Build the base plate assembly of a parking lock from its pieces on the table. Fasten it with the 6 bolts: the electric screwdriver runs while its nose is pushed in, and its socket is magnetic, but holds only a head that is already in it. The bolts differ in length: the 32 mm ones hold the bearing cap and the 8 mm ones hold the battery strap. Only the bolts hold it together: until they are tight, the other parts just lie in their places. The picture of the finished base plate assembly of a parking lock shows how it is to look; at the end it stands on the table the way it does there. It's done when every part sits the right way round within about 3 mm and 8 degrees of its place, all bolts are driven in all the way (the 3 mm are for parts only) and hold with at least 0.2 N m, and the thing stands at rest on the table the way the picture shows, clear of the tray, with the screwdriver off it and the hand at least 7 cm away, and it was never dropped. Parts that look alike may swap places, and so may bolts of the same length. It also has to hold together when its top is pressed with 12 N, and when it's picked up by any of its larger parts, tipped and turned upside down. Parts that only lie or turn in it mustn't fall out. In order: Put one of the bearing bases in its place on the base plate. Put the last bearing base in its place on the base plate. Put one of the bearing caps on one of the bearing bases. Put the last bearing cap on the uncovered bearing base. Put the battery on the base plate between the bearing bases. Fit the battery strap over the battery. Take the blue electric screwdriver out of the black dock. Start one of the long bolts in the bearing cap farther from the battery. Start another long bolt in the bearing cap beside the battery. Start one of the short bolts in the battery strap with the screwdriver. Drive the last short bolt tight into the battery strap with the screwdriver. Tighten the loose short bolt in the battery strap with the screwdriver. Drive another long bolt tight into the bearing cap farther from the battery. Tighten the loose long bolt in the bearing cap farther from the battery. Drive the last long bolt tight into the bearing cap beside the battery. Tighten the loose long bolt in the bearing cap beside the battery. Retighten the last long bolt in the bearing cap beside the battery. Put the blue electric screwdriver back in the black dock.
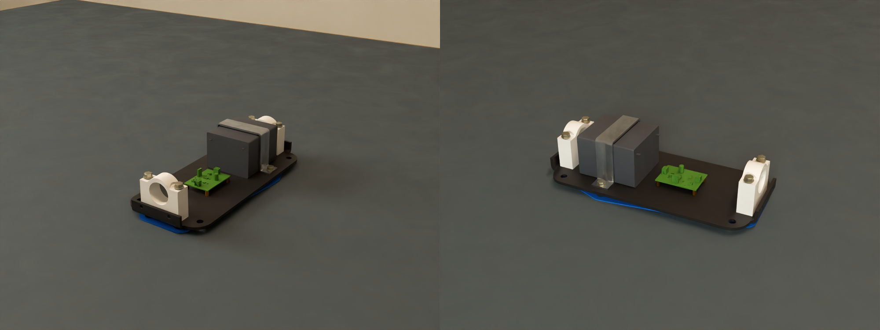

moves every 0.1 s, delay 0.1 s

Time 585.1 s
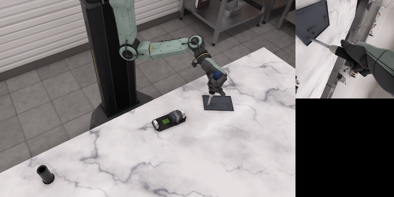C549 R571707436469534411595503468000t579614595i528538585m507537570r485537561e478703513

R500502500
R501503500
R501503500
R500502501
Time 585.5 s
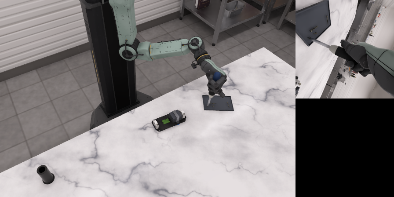C549 R571709436469534411595503468000t579614595i528538585m507537570r485537561e478703513

R499501503501499500500
R499501505501498500500
R500501508501497500500
R500501511500496500500
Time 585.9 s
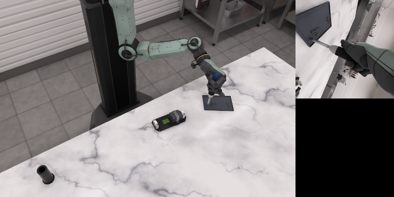C549 R571709437470534411595503470000t579614595i528538585m507537570r485537561e477703513

R500500514500495500500
R500500516500494500500
R500500516500494500500
R500501516500494500500
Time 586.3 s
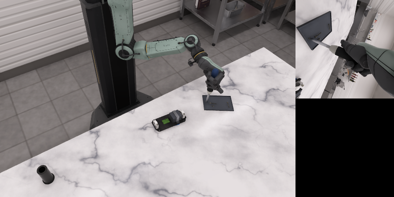C549 R571710442477535409597503477000t579614595i528538585m507537570r485537561e472703514

R500501514500494500500
R500501512500495500500
R500501508500497501500
R501501506500498501500
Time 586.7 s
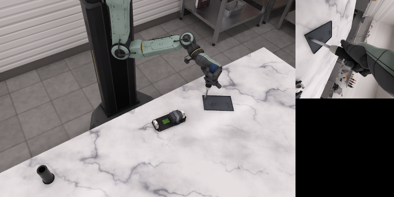C549 R571710449485534407599503485000t579614595i528538585m507537570r485537561e467703515

R501500504500498500500
R500500503
hold
hold
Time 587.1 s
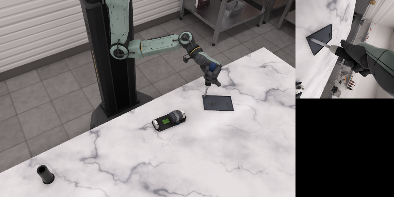C549 R572710451488535407599503488000t579614595i528538585m507537570r485537561e466703515

R500499500
R500498500
R500495500
R500491500
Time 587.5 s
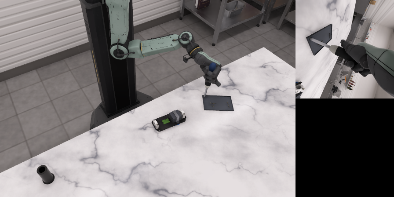C549 R572709451488534407599503488000t579614595i528538585m507537570r485537561e466703515

R500492500
hold
hold
hold
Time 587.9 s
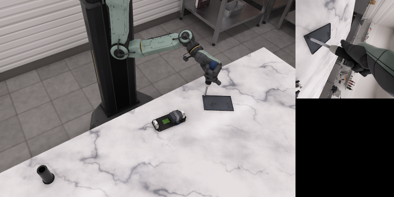C549 R572707451488534407599503488000t579614595i528538585m507537570r485537561e466703515

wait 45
R500499499501500500500
R503496495504498501500
R506494491508496503500
R509498486513493504500
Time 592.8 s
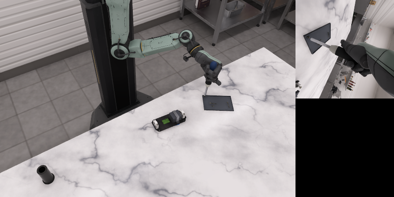C549 R572707450488536407599504489000t579614595i528538585m507537570r485537561e467703515

R511504483515492504500
R512507482516491505500
R513509483517491505500
R513510485517491504500
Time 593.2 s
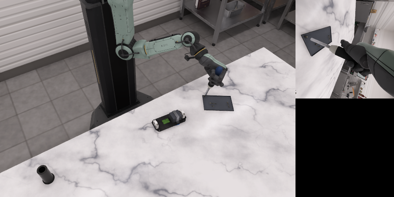C549 R577709443495553415599513502000t579614595i528538585m507537570r485537561e475703514

R513511486516491505500
R513512487516491505500
R513514488517491505500
R513516489517491505500
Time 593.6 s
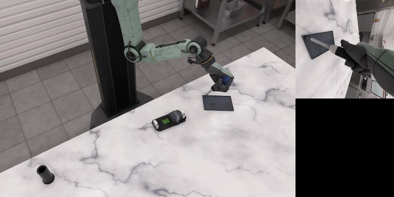C549 R583715437501571430597517519000t579614595i528538585m507537570r485537561e487702507

R513517491517491505500
R513517493517492505500
R513517493517492505500
R513518494516491505500
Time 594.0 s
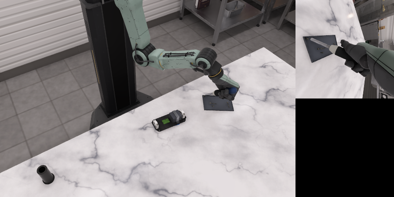C549 R589723433503586449591518537000t579614595i528538585m507537570r485537561e499699496

R512519496516491505500
R512519498517491505500
R512519499516491505500
R511519501515492504500
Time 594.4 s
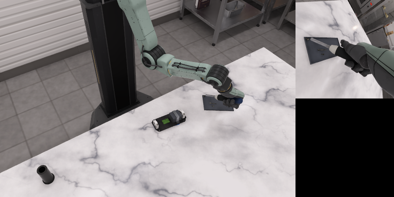C549 R595733432501596471584514553000t579614595i528538584m507537570r485538561e509693484

R509519503515493504500
R507517504512494503500
R505515503509495503500
R503513502506497502500
